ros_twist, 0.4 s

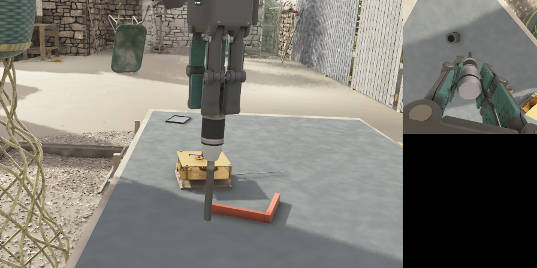R 661 -613 325, 0 0 -100, -42 91 0, 30. Camera 646 -1186 428, 0 97 -26, 100 1 5

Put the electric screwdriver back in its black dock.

twist: {linear: {x: 0.020, y: -0.165, z: -0.015}, angular: {x: 0.00, y: 0.01, z: -0.88}}
gripper: {position: 0.010}
